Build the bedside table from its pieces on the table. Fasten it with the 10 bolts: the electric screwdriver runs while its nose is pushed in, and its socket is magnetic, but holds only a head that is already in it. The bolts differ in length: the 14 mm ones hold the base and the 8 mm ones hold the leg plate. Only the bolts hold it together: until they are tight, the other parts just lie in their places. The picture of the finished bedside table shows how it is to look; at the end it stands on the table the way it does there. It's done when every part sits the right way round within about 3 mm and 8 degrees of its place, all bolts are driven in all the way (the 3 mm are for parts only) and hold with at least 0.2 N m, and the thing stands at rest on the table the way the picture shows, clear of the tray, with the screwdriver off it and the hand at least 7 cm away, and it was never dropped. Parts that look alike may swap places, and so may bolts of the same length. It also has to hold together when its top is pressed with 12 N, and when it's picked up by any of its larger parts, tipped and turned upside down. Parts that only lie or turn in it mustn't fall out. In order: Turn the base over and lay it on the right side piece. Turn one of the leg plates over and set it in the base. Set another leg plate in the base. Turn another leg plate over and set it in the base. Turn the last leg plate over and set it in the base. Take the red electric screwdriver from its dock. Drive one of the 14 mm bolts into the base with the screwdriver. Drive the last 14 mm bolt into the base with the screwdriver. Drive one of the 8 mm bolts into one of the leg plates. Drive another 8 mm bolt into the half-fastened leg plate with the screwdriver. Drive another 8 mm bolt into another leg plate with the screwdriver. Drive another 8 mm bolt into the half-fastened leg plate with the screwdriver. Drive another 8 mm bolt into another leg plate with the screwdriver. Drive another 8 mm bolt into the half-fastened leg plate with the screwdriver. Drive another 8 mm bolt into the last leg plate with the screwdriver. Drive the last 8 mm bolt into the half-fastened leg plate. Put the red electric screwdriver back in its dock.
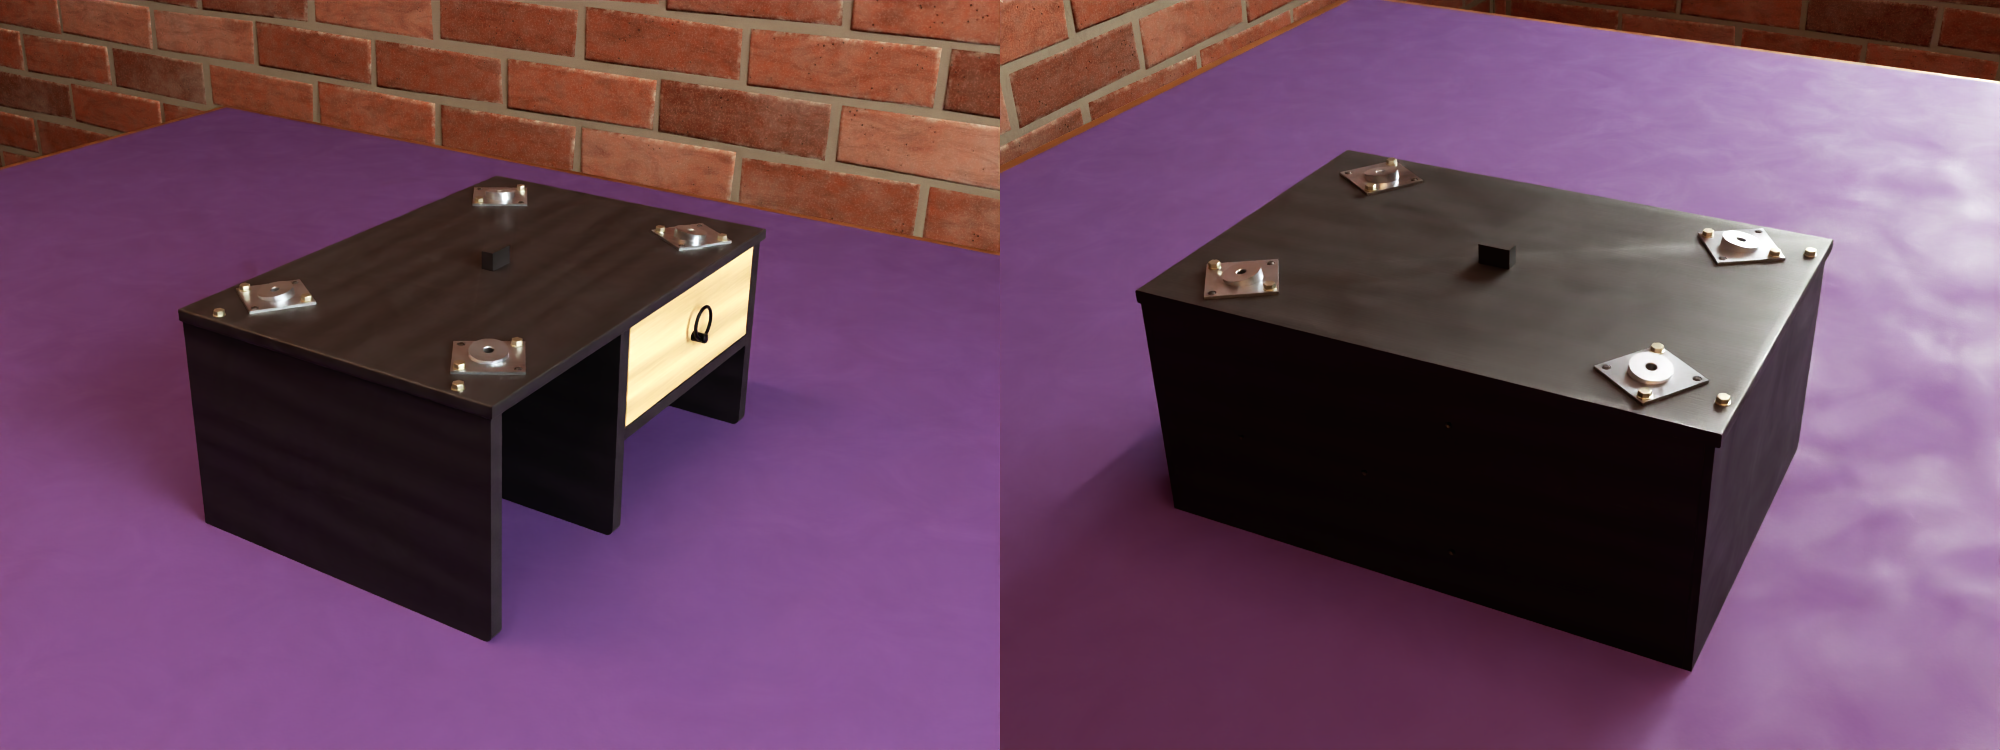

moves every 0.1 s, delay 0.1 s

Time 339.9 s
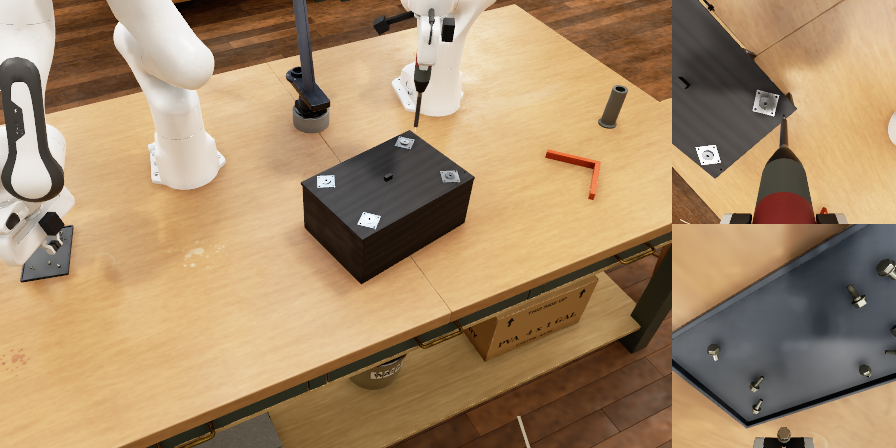C546 R351741467525597493528500596002e383594512 L546667533499600500509500600035e554593651

hold
hold
hold
hold
hold
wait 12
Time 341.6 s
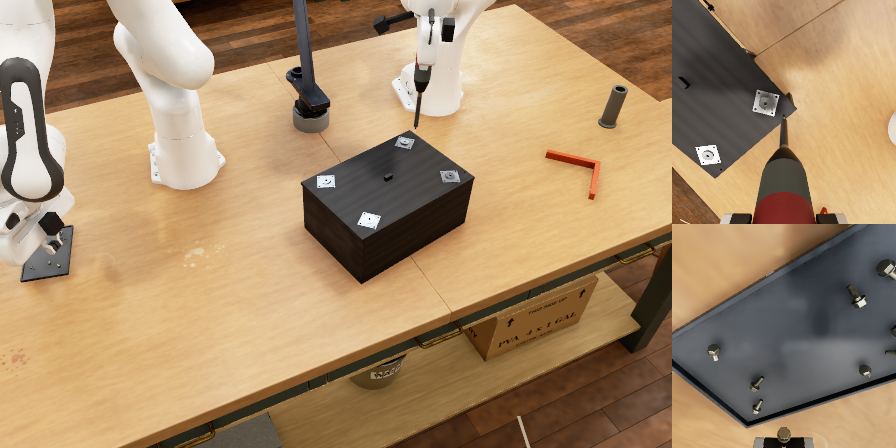C546 R351741467525597493528500596002e383594512 L546667533499600500509500600035e554593651

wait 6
L500501500
L499506500
L499510500
L499509500
hold
